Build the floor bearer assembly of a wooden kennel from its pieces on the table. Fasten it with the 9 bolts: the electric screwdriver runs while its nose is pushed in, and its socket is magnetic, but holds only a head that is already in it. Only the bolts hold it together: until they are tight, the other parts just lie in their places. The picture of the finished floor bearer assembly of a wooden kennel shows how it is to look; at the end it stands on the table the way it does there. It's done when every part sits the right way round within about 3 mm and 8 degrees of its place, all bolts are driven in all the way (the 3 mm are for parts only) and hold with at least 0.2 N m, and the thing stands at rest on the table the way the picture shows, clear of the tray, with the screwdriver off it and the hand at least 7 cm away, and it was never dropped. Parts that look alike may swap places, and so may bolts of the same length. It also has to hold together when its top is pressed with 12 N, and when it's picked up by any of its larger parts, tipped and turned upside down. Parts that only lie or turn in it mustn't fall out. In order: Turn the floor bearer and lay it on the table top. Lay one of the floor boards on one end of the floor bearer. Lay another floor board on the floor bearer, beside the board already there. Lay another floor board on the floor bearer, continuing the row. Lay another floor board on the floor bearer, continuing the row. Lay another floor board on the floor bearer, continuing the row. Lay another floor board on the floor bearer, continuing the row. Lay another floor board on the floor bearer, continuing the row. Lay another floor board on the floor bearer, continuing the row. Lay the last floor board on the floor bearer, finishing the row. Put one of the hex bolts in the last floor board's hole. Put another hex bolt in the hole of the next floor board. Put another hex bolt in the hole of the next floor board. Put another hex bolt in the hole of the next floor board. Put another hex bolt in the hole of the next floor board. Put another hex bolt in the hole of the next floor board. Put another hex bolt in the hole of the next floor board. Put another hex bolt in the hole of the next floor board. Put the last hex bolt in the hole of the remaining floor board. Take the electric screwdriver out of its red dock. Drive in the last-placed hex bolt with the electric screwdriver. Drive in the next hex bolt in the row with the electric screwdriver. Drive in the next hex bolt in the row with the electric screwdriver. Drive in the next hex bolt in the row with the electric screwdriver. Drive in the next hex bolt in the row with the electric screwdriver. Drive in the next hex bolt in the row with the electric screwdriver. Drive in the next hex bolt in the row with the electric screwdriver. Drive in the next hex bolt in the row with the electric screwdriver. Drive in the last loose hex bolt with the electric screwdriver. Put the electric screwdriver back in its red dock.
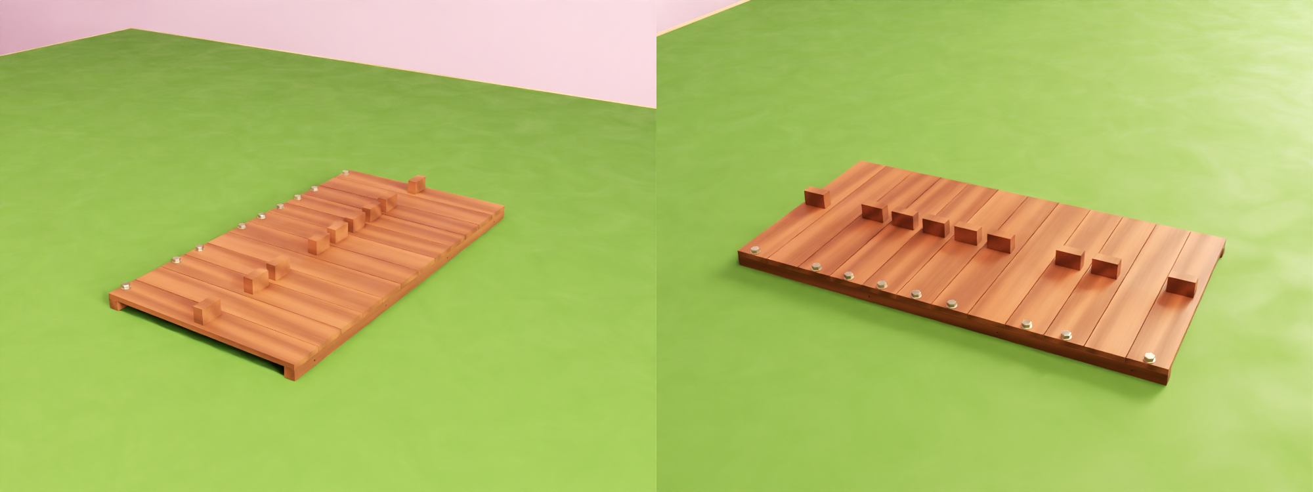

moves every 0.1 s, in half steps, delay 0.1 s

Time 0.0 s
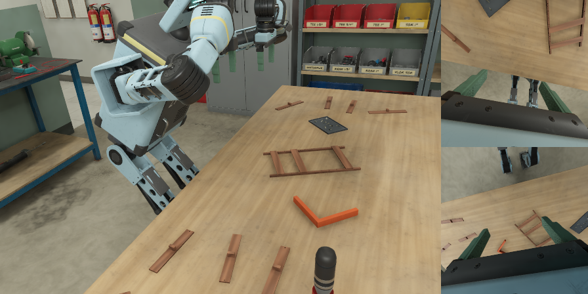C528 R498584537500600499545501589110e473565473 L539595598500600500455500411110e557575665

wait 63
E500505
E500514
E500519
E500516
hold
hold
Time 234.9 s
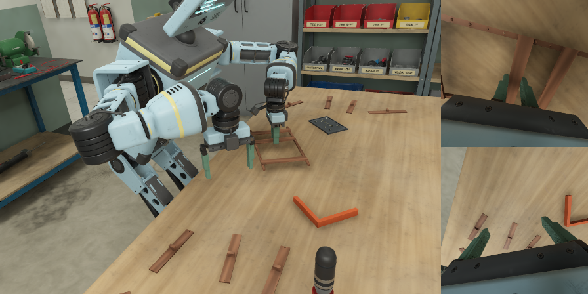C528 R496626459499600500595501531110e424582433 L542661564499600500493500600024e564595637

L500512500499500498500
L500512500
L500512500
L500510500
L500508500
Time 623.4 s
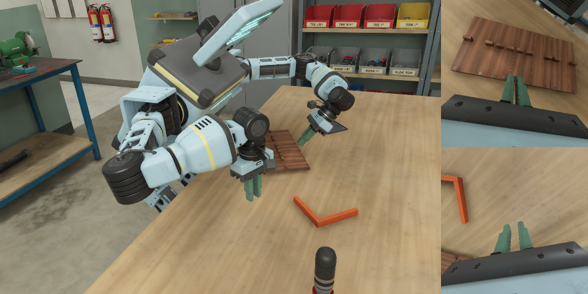C528 R511642451500600500422500438017e440602423 L563658552434575498495499600006e583606628

hold
hold
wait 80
L499504503503498501500
L498506505
L500508504
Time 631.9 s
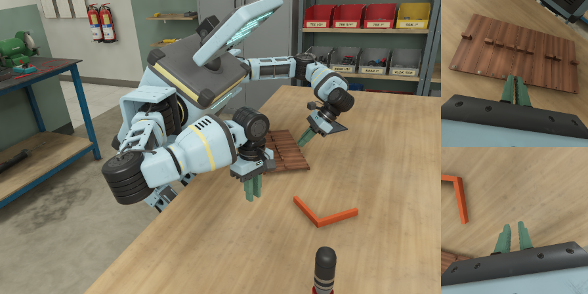C528 R511642451500600500422500438017e440602423 L563660552434575498494498600006e583607628

L500508500
L500508500
L500506500
L500504500
L500504500
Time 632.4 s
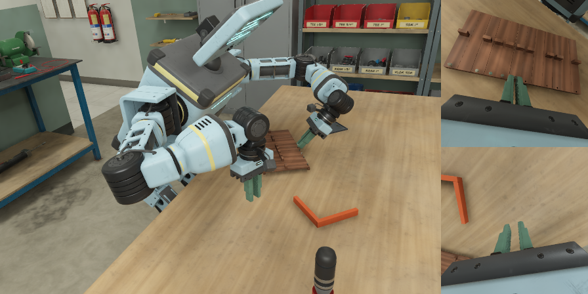C528 R511642451500600500422500438017e440602423 L563662553434575498494498600006e583608629

L498504501
L498504501
hold
hold
hold
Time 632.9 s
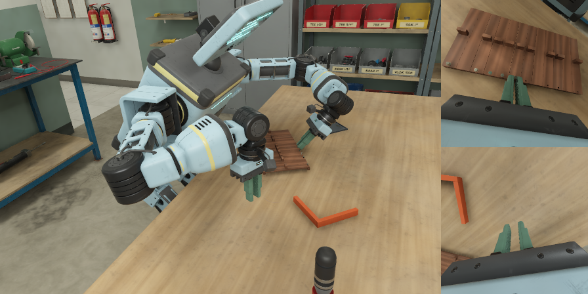C528 R511642451500600500422500438017e440602423 L563663553434575498494498600006e583608629

hold
hold
hold
hold
hold
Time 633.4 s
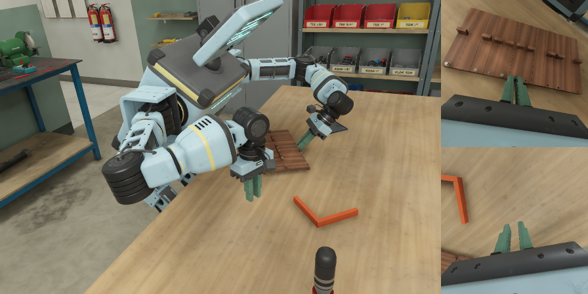C528 R511642451500600500422500438017e440602423 L563663553434575498494498600006e583608629

hold
hold
hold
hold
hold
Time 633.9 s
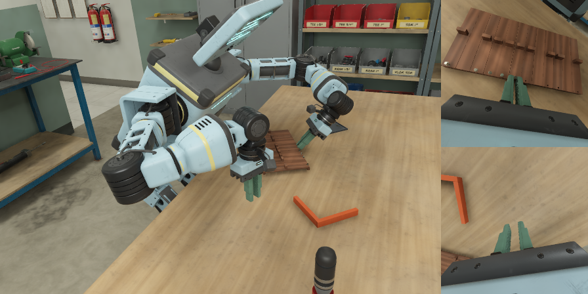C528 R511642451500600500422500438017e440602423 L563663553434575498494498600006e583608629

hold
hold
hold
hold
hold
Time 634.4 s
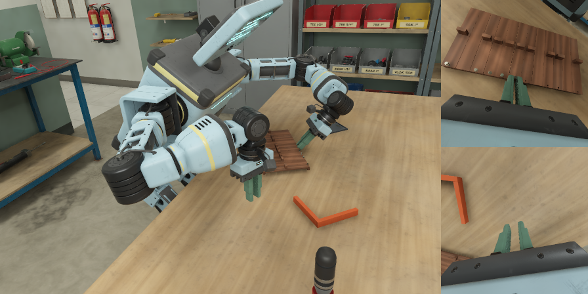C528 R511642451500600500422500438017e440602423 L563663553434575498494498600006e583608629

hold
hold
hold
hold
hold
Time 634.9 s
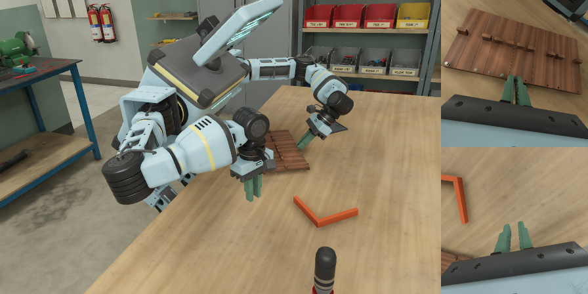C528 R511642451500600500422500438017e440602423 L563663553434575498494498600006e583608629

hold
hold
hold
hold
hold
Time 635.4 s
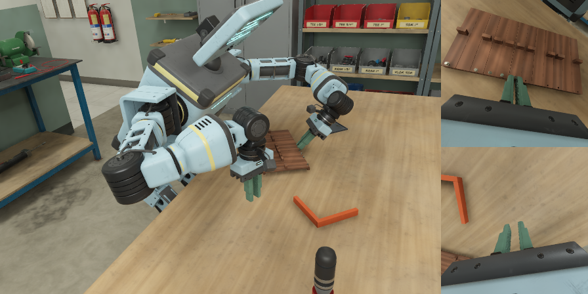C528 R511642451500600500422500438017e440602423 L563663553434575498494498600006e583608629

hold
hold
hold
hold
hold
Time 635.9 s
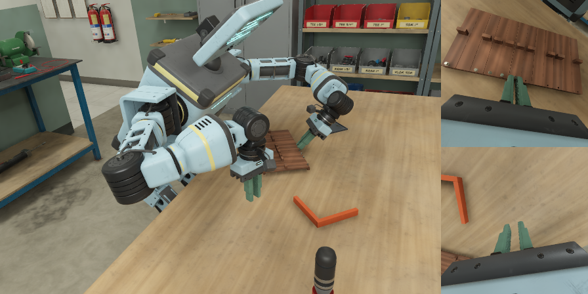C528 R511642451500600500422500438017e440602423 L563663553434575498494498600006e583608629

hold
hold
hold
hold
hold
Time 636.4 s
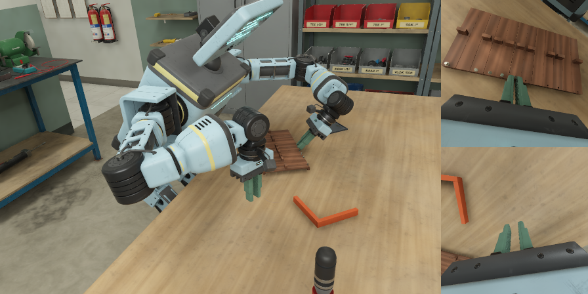C528 R511642451500600500422500438017e440602423 L563663553434575498494498600006e583608629

hold
hold
hold
hold
hold
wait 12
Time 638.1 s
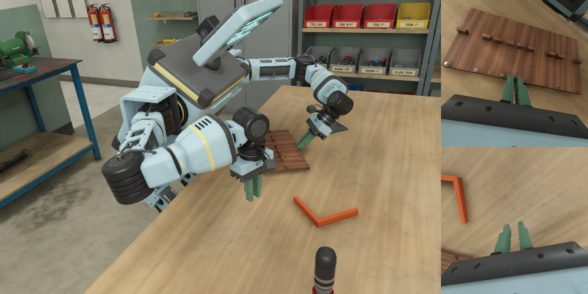C528 R511642451500600500422500438017e440602423 L563663553434575498494498600006e583608629

hold
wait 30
L500504500
L500506500500500500514
L500504500500500500506
hold
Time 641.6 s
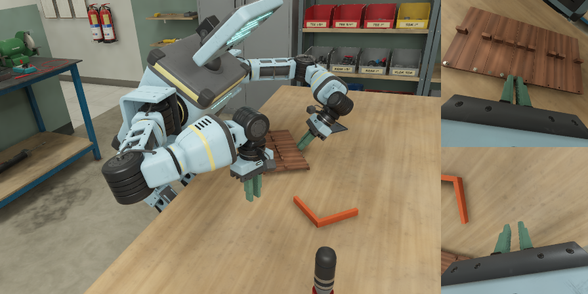C528 R511642451500600500422500438017e440602423 L563663553434575498494498600015e583609629

hold
hold
hold
L500496500
L500480500e500482500
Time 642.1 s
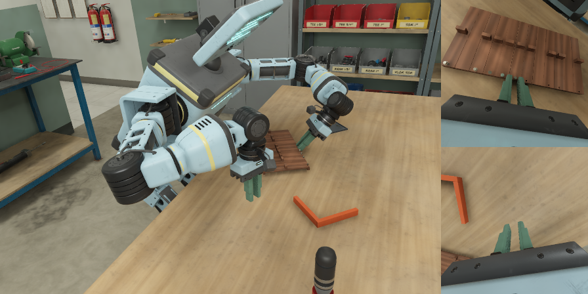C528 R511642451500600500422500438017e440602423 L563663553434575498494498600012e583609629

L504462503500502496500
L520458517501508484500
L537462537500516469503
L559468558497526454500
L569476570496532444500e486450556
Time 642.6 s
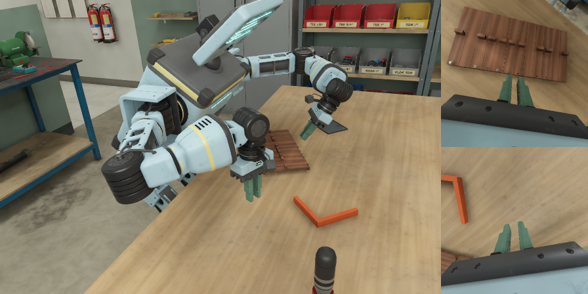C528 R511642451500600500422500438017e440602424 L568654558448585502502499600015e583601631

L577482576492532437495
L577486577488534437500
L576492578484534438500
L575496576481534440500e451502610
L574502575477532442500
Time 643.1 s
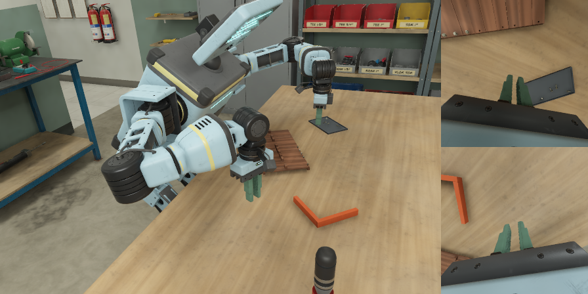C528 R511642451500600500422500438017e440602424 L587651577497600501529499596010e576594652

L571506574474532444500
L569508575470532446500
L565512570470530450500
L548524554476524463500
L531536534484516477500
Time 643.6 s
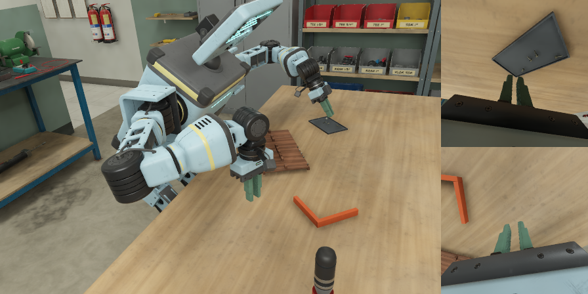C528 R511642451500600500422500438017e440602424 L607653598544584469557500582010e554602683

L517536516
L505530506496502497500
L500516500
hold
hold
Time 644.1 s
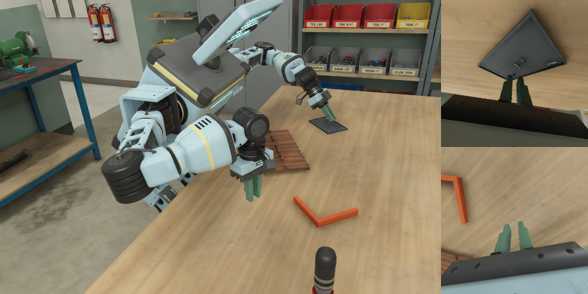C528 R511642451500600500422500438017e440602424 L610660601548579462562500579010e546605689

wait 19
L504502498
L513506491500498500500
L520508483500496500500
L522510482500496500500
L518512486
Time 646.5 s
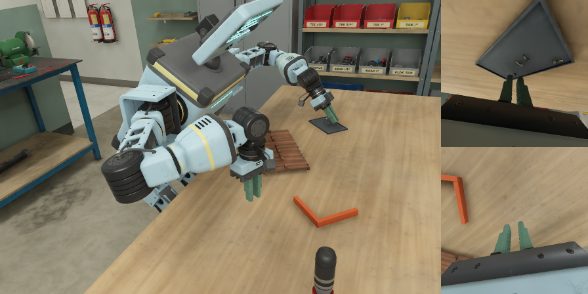C528 R511642451500600500422500438017e440602424 L613661599549579463561500580010e549605687

L510512493500498500500
L503512496
L502512499
L502510499
hold
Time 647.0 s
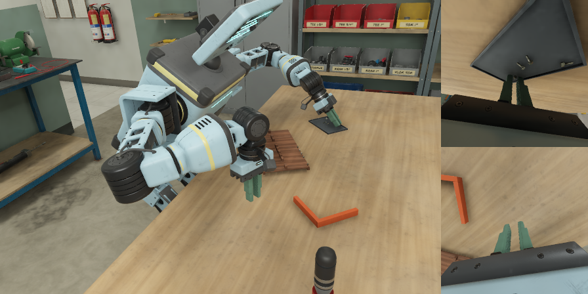C528 R511642451500600500422500438017e440602424 L615664597549579463560500580010e553605684

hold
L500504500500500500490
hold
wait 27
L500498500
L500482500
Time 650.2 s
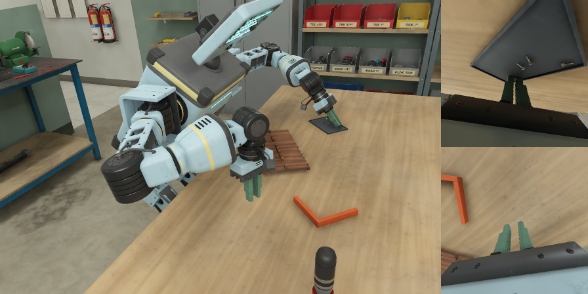C528 R511642451500600500422500438017e440602424 L615664597550579463559500580006e552605684

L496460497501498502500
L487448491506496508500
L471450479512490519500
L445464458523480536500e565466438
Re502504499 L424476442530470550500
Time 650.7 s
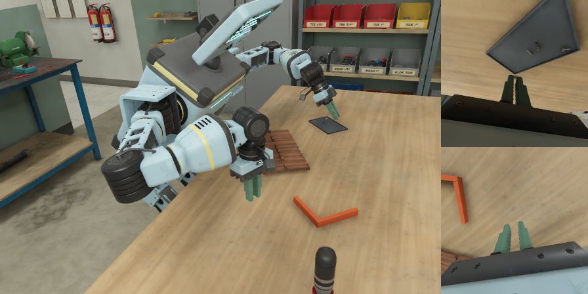C528 R511642451500600500422500438017e440602424 L612655595546583468556501583006e555603683

L416482435532468558500e589454388
Re502508499 L409490436530468563500
L414490436523468562500e558464390
Re502510499 L410504438520466566500
L415500433515466564500e534496413
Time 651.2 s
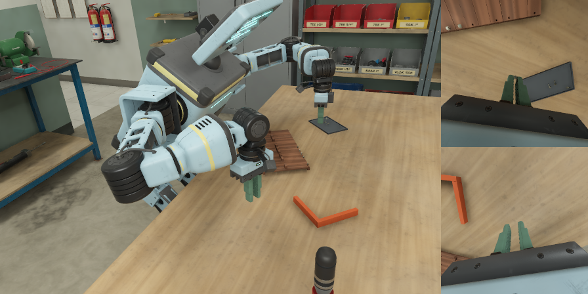C528 R511642451500600500422500438017e440601424 L588650577496600500528501596006e575594656

L414512436511468566500
L419508438506468564500
L425520446503472559500
L443526459500478545500e508540476
L460532475499484530500
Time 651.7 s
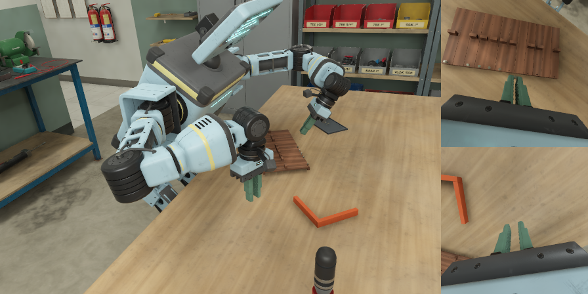C528 R511642451500600500422500438017e440601424 L568653563446584500501501600006e581600638

L481532489498492514500
L495524498
L500514500500500500500
hold
hold
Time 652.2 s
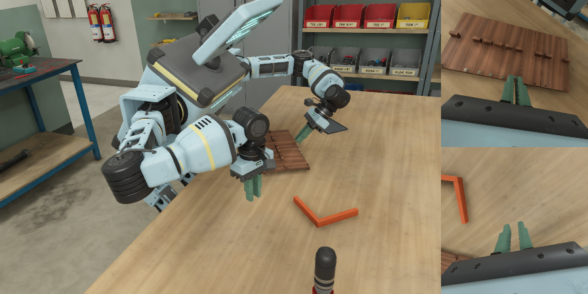C528 R511642451500600500422500438017e440602424 L563659559435576495494501600006e582606636

hold
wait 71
L500504500
L500510500503500501500
L500512500
L499510498
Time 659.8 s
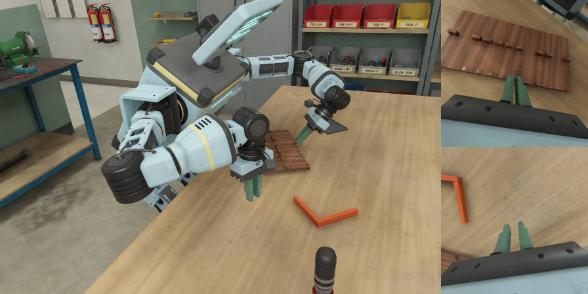C528 R511642451500600500422500438017e440602424 L563661559435575496494500600006e582606636

L500508500
L500506500
L500506500
hold
L498502501
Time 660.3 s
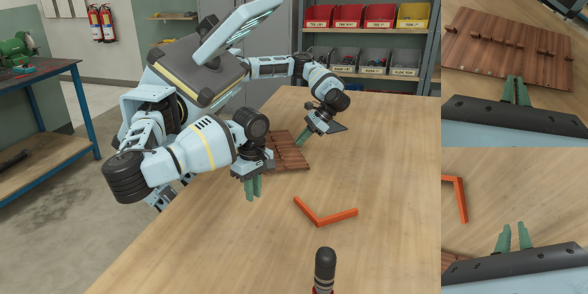C528 R511642451500600500422500438017e440602424 L562663559435576497494500600006e582607635

hold
L500502500
hold
hold
hold
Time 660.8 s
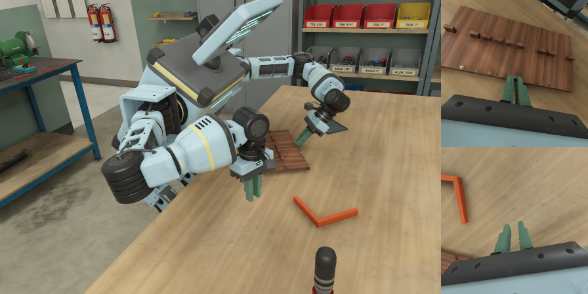C528 R511642451500600500422500438017e440602424 L562663559435576497494500600006e582607635

hold
hold
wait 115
L500504500
L500506500500500500514
L500504500502500499506
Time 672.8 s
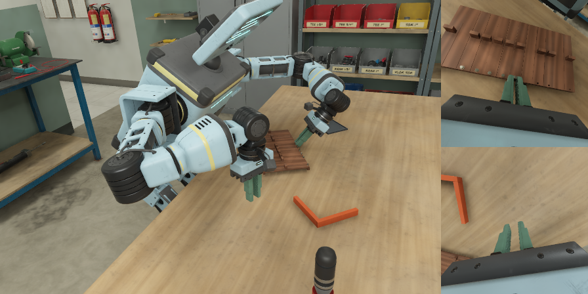C528 R511642451500600500422500438017e440602424 L562663559435576496494500600006e582608635

hold
L500502500500500500500
hold
hold
L500494500e500490500
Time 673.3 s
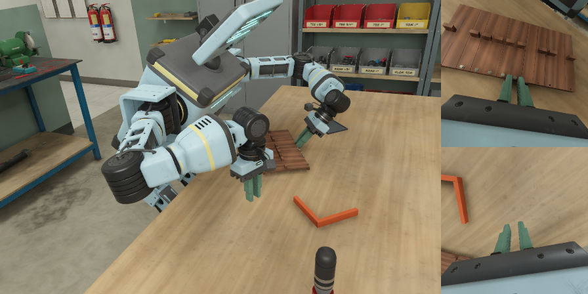C528 R511642451500600500422500438017e440602424 L563663559435576497494499600012e582608635

L500478500
L502464504501494497500
L510460511501480493500
L520466521503462485500
L531478534506440477500e471466589
